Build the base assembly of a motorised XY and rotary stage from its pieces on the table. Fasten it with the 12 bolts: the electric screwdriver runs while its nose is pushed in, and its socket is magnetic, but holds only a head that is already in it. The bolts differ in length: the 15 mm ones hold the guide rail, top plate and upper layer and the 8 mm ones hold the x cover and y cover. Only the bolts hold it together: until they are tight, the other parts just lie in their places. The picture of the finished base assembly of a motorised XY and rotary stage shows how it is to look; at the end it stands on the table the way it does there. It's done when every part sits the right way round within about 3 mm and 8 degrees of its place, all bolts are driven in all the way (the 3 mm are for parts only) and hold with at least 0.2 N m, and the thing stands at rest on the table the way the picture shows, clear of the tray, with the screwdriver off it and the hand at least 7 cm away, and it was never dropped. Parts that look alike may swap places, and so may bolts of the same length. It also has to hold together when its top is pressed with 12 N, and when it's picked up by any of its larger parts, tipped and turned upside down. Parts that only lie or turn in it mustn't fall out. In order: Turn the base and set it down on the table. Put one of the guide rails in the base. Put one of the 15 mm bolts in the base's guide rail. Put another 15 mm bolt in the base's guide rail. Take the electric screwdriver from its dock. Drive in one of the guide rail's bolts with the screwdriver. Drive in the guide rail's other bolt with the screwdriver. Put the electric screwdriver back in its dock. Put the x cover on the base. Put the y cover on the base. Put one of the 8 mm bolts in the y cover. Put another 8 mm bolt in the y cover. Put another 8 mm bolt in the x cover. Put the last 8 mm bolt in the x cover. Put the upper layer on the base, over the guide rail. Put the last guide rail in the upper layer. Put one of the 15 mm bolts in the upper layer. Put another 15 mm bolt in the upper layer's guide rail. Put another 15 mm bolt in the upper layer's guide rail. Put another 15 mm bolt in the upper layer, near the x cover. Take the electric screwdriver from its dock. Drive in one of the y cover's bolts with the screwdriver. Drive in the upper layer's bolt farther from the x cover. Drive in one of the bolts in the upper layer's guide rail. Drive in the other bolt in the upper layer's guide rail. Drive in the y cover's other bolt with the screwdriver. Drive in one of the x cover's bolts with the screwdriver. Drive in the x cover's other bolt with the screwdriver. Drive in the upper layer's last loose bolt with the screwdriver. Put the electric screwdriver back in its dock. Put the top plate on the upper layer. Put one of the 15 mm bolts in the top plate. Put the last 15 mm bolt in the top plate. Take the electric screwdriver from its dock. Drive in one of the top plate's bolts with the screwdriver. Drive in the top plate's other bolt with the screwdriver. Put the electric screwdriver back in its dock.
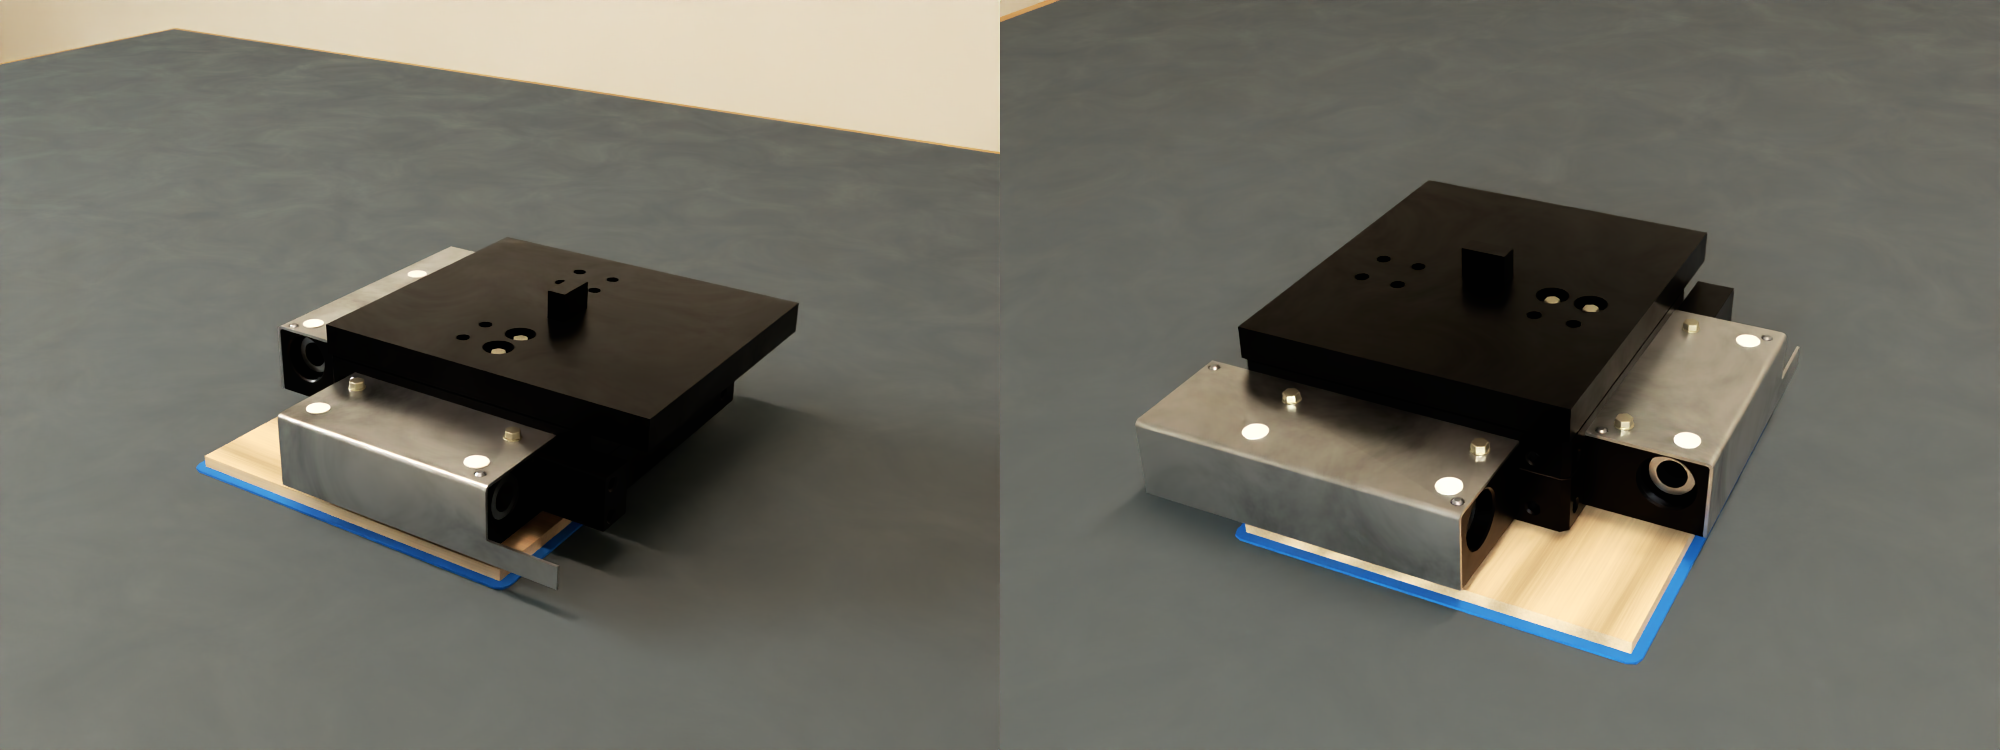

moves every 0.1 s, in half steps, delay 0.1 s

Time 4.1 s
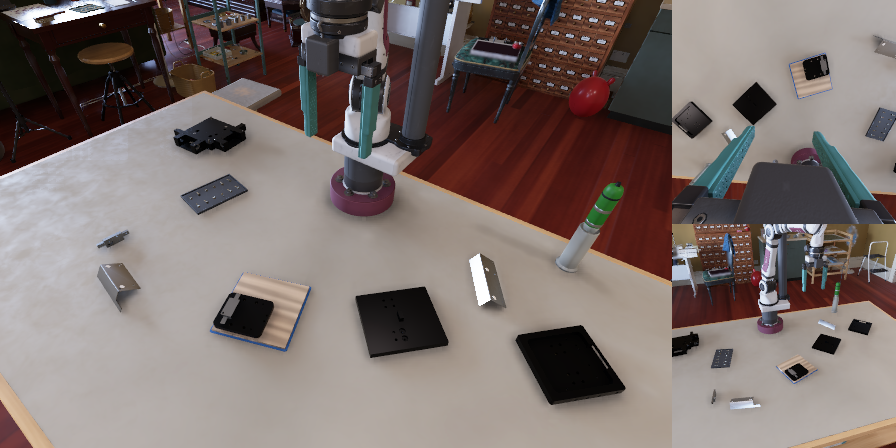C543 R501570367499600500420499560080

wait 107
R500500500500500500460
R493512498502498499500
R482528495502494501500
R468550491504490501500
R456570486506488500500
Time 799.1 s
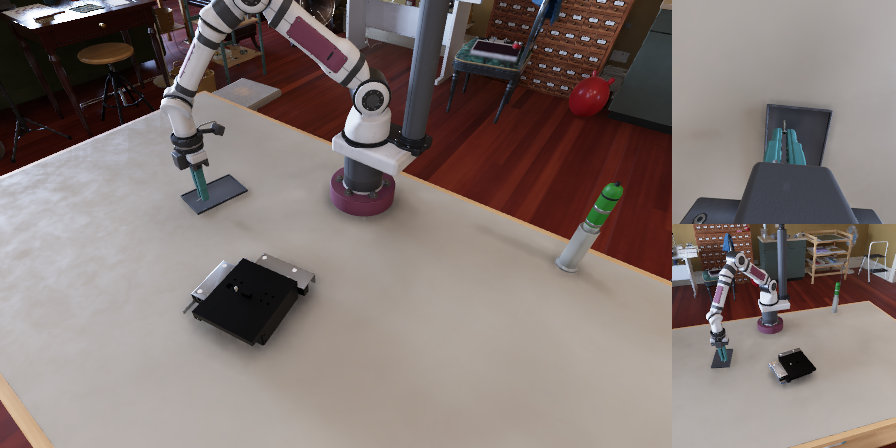C543 R417659444500600501432499574006

R500514500500500500514
R500506500498500501505
hold
hold
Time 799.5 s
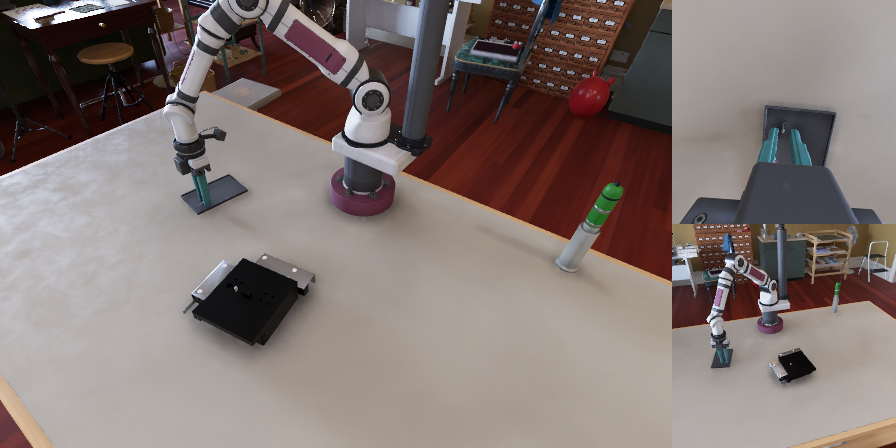C543 R417661444499600500432499574011

hold
hold
hold
hold
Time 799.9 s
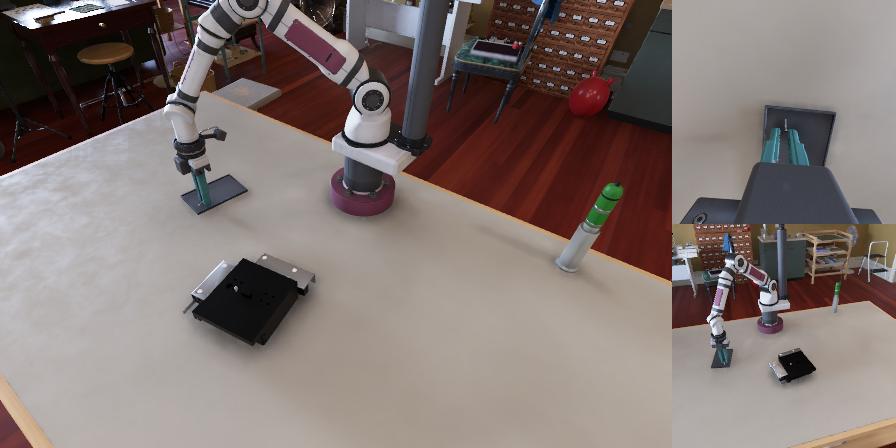C543 R417661444499600500432499574011

hold
hold
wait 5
R500496500
R500488500
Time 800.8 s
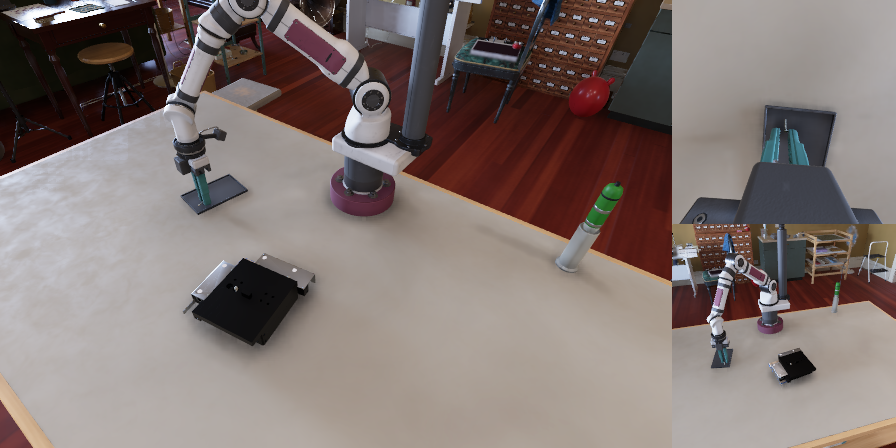C543 R417661444499600500432499574011

R500482500500500500507
R498480501
R500482500502500499500
R500490500
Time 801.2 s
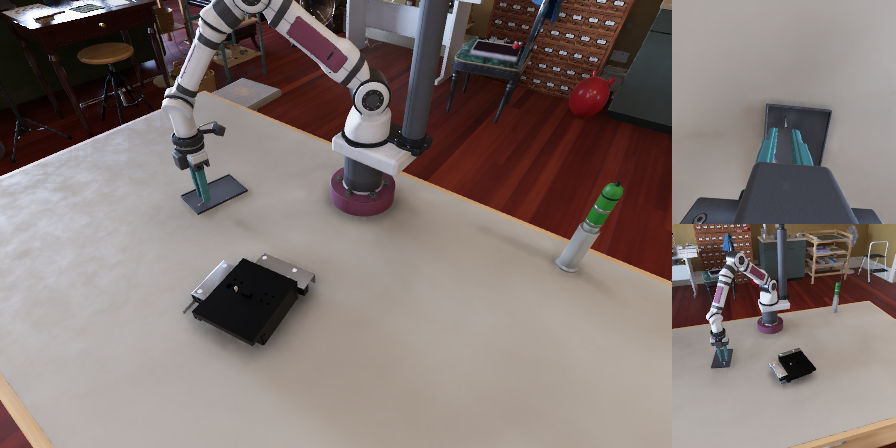C543 R417657444499600501432499574018

hold
hold
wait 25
R500500500500500500494
R498504501500496500500
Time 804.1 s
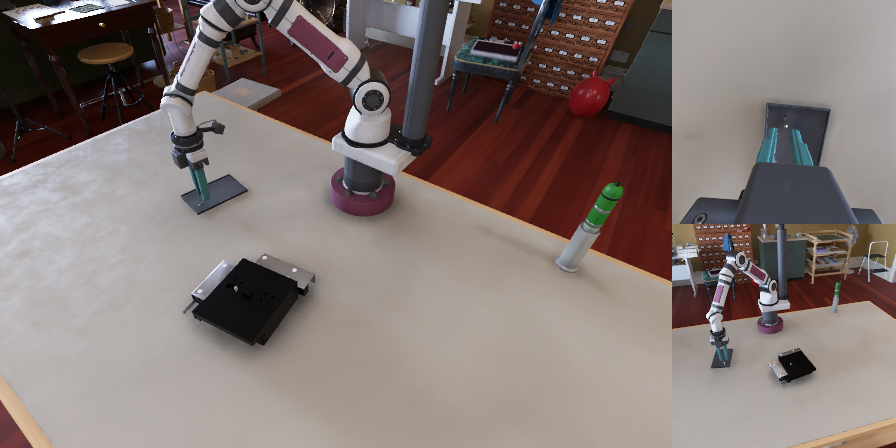C543 R417657444499600501432499574018

R498508501500492500500
R498510501500488500500
R498510501500488500500
R499510502498488501500
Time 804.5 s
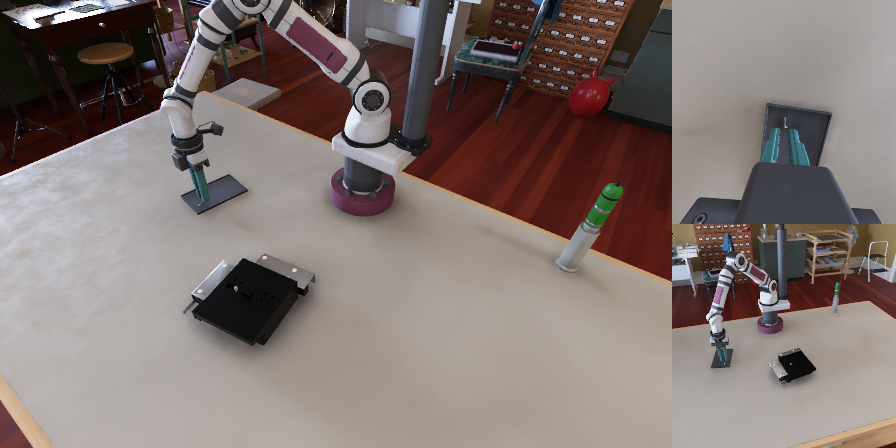C543 R417659445499600501426499568012

R501510502498488501500
R501510502
R500510500
R498510501
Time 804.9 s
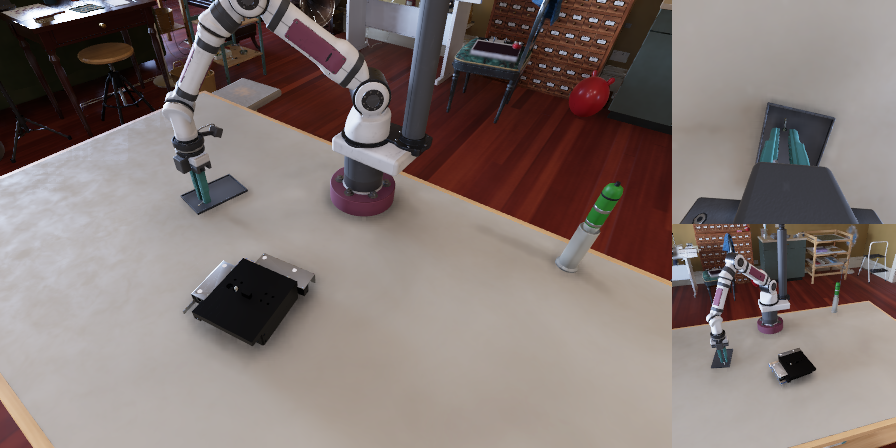C543 R417661445499600500424499565012

R500508500
R500506500500498500500
hold
hold
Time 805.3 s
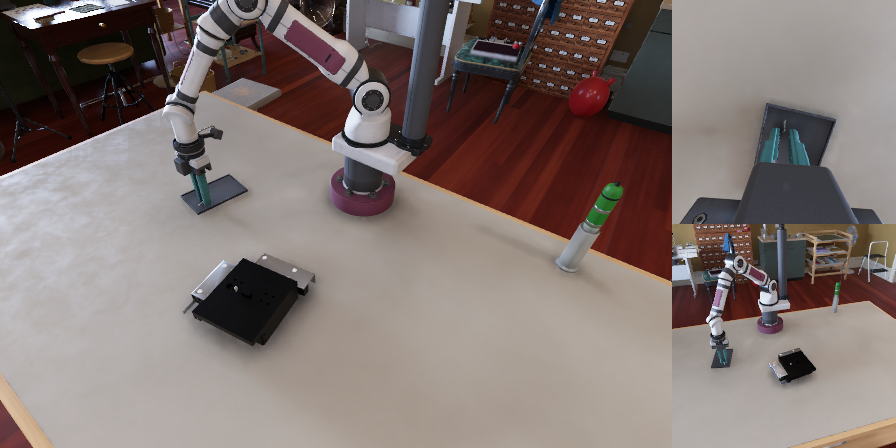C543 R416662445499600500423499564012

R500502500500500500488
hold
hold
hold
hold
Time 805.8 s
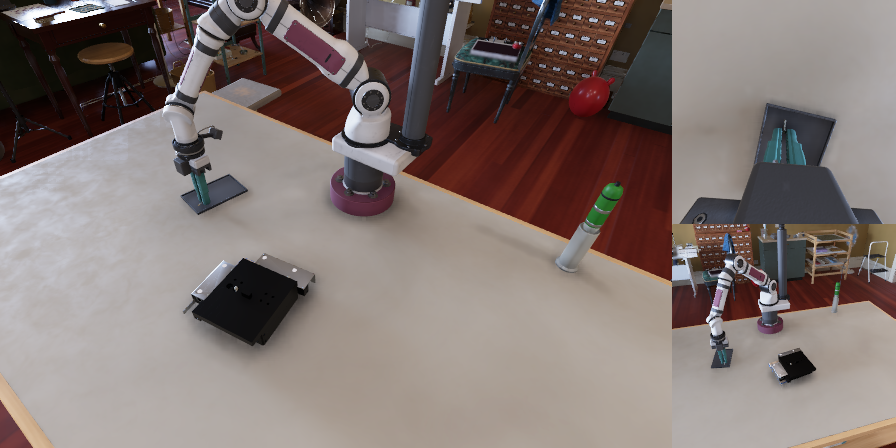C543 R416662445499600500423499564006

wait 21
R500488500
R501468498500502500500
R508452485497510497500
R515448468493522490500
R527456444486538481500
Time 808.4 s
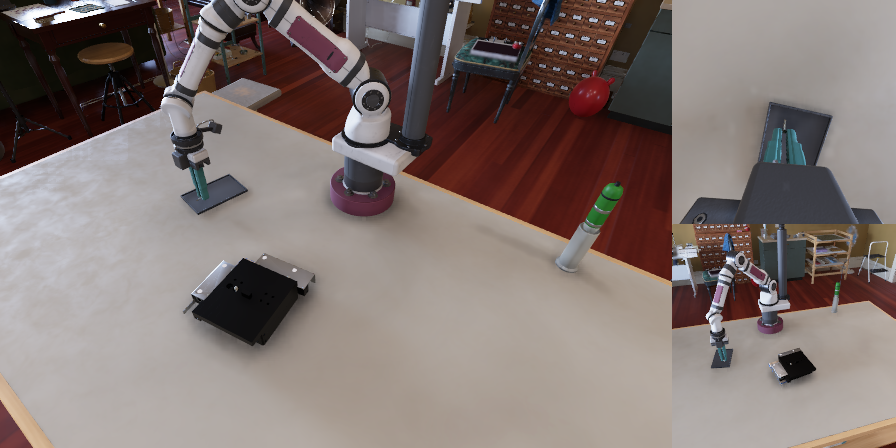C543 R418654443500600499426501568006

R534468420479552473500
R539478409475558466500
R540480406476558463500
R541480408477556459500
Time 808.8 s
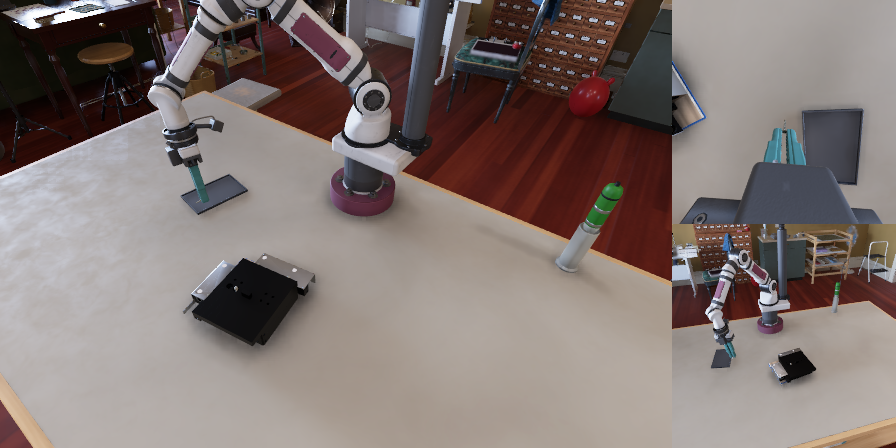C543 R425648426516597482459523588006

R539482410476554457500
R538482411478552455500
R536482414478548450500
R535480416480546448500
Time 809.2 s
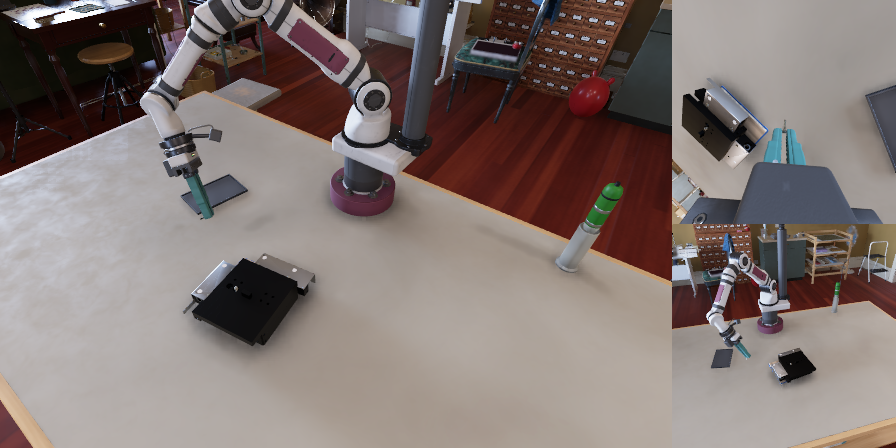C543 R433644408533585459505542590006

R536480418482544443500
R534480419484540440500
R534482420484538440500
R536482420485536438500
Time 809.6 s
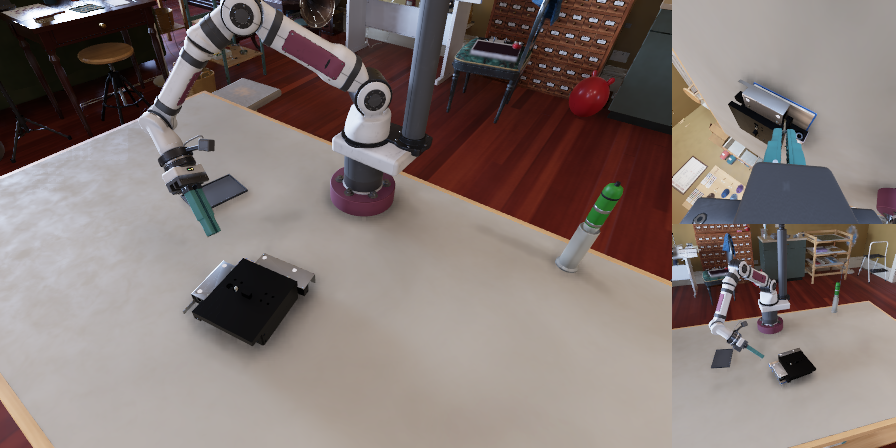C543 R441640390548561437548541577006

R539482421488532435500
R535480424490526434500
R532480427491524436500
R527494437492520446500
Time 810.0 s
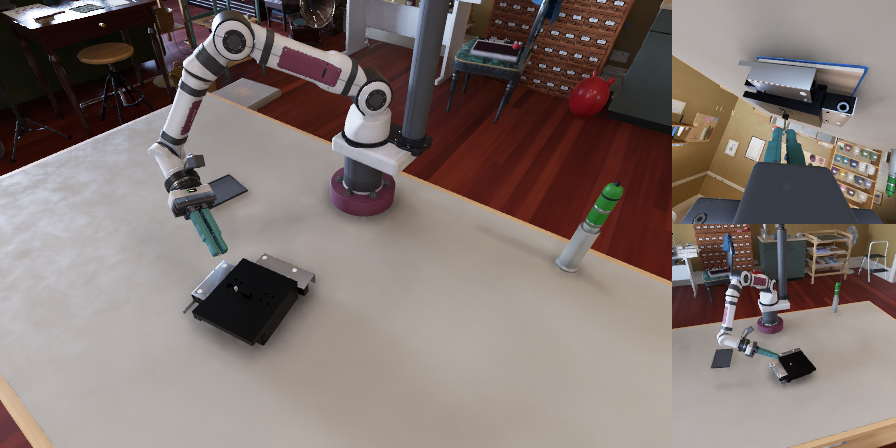C543 R449636373555532423577516561006

R519510454495514458500
R511524474496508474500
R505534488
R501528496
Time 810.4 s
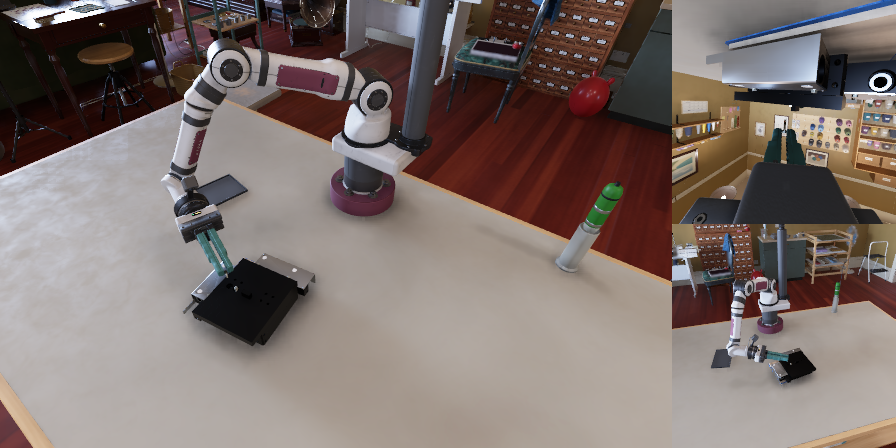C543 R452639365554514417584497554006

R500518500
R500508500
hold
hold
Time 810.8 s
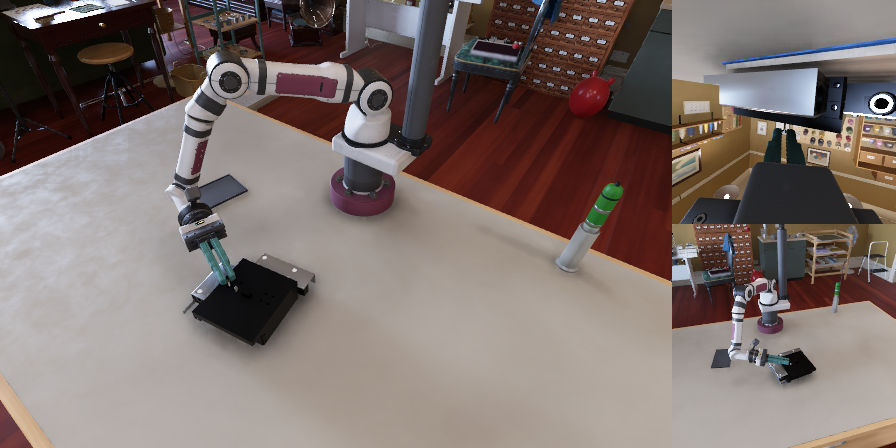C543 R452642365554514417584497554006

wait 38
R500502500
hold
R500502500
hold
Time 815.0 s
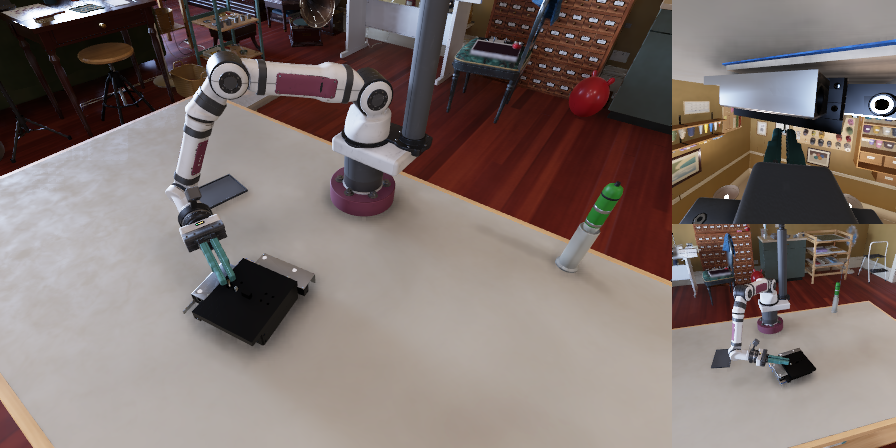C543 R452643365554514417584497554006

R500502500
R500502500
R500502500
R500504500
R500504500
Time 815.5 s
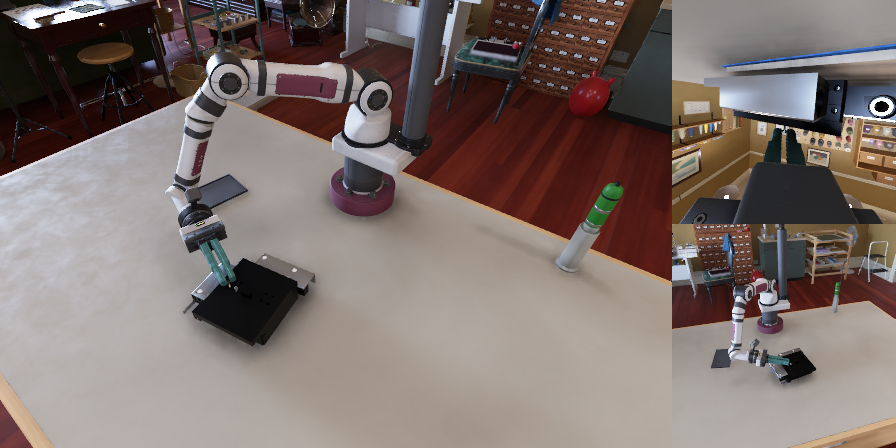C543 R452643365554514417584497554006

R500504500
hold
hold
R500502500
hold
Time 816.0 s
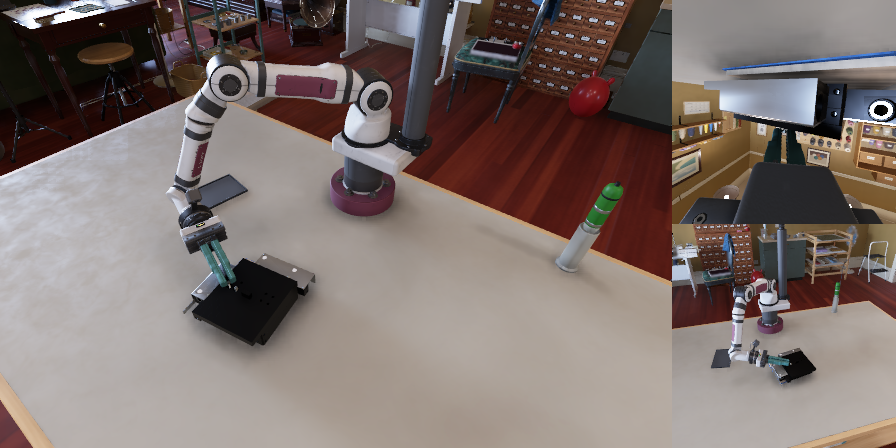C543 R452644365554514417584497554006

hold
hold
R500502500
hold
R500502500
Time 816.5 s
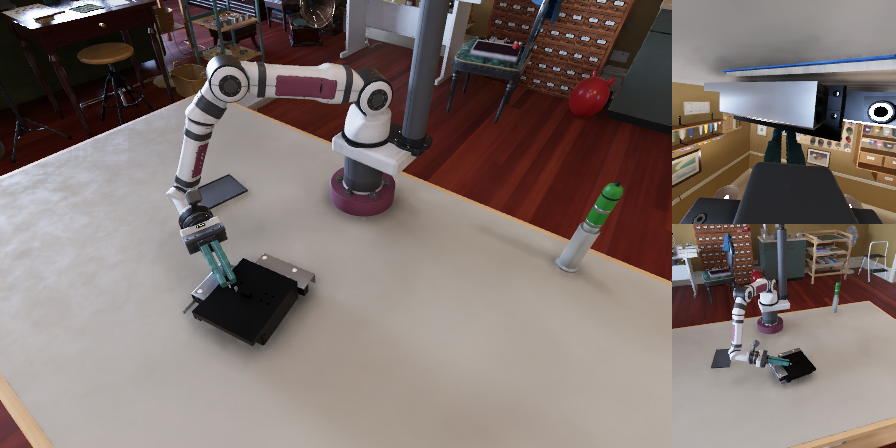C543 R452644365554514417584497554006

hold
R500502500
hold
hold
R500502500
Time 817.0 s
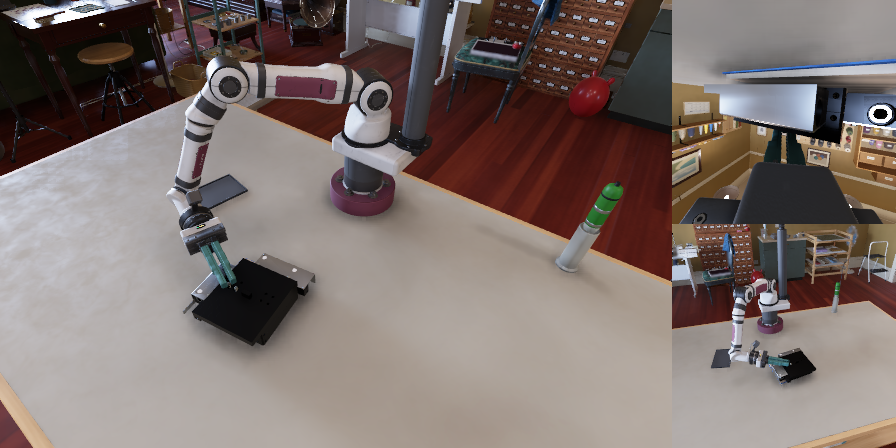C543 R452645365554514417584497554006

hold
hold
R500502500
hold
hold
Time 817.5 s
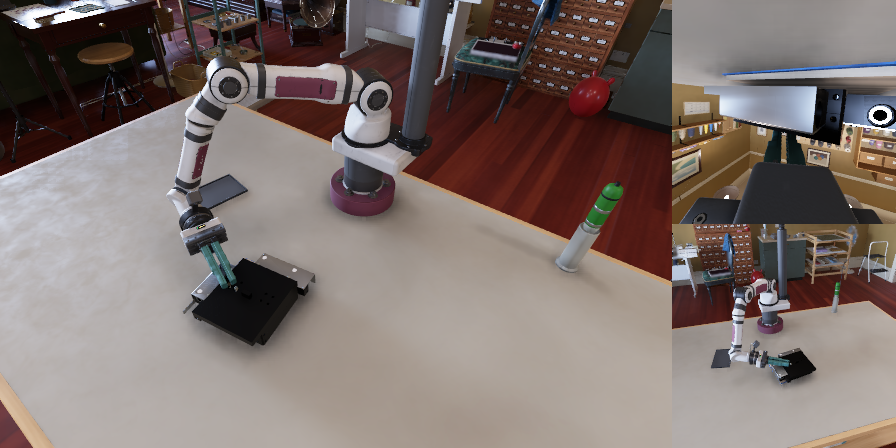C543 R452645365554514417584497554006

hold
hold
hold
hold
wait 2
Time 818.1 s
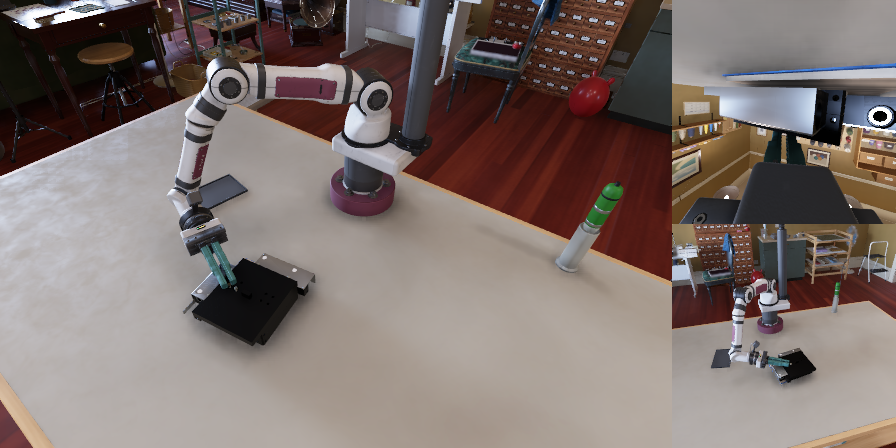C543 R452645365554514417584497554006

R500500500500500500514
R500500500500500500505
hold
hold
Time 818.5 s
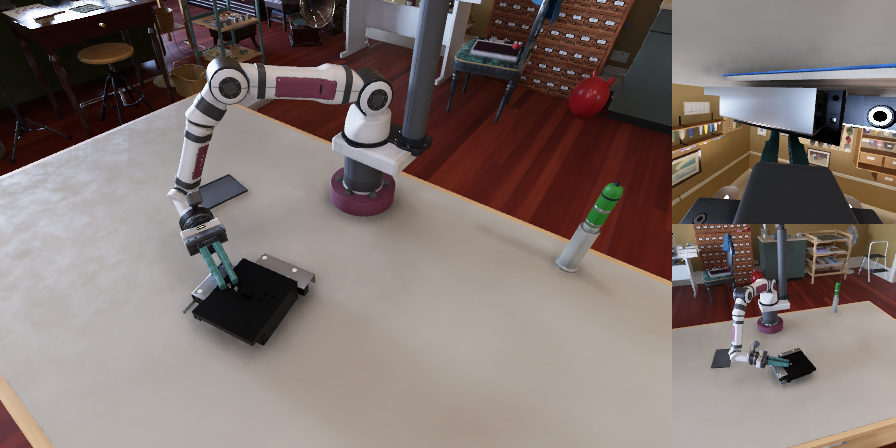C543 R452645365554514417584497554020

hold
hold
hold
hold
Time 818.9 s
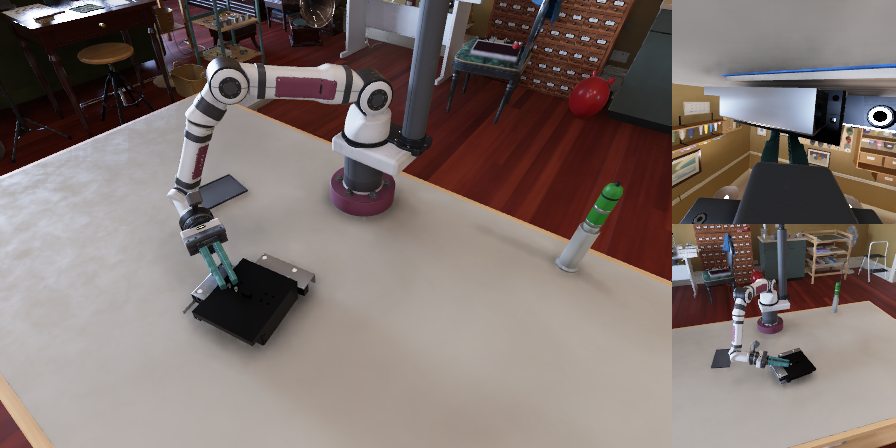C543 R452645365554514417584497554011

hold
hold
hold
hold
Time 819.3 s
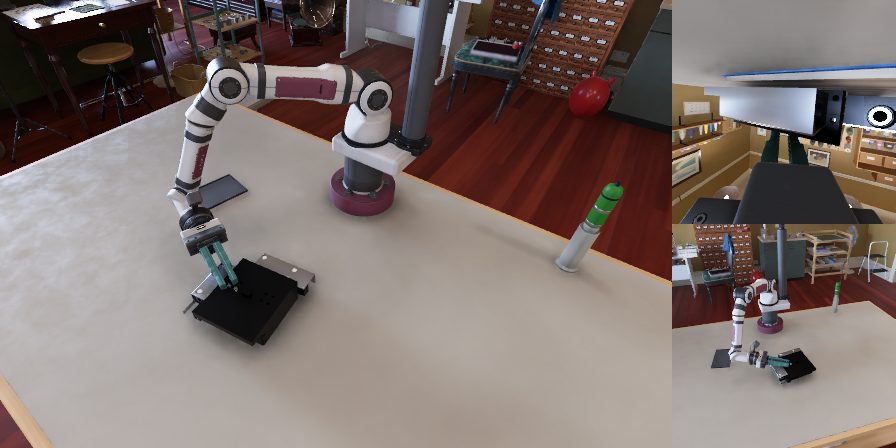C543 R452645365554514417584497554011

hold
hold
hold
hold
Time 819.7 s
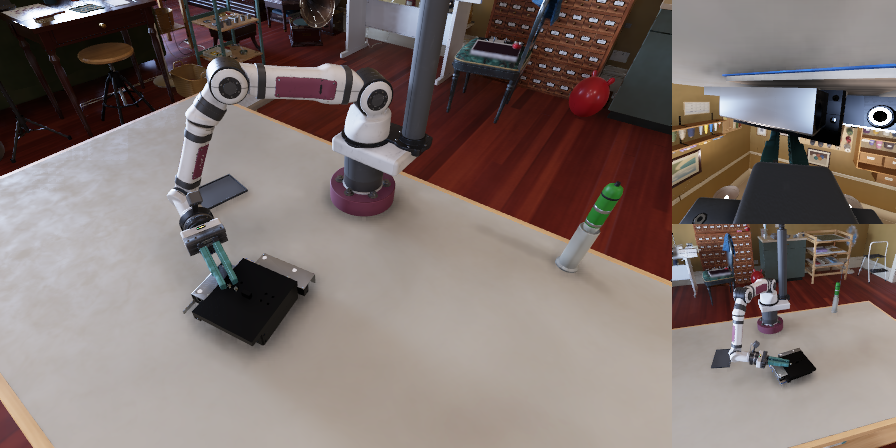C543 R452645365554514417584497554011

hold
hold
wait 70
R500498500
R500486500
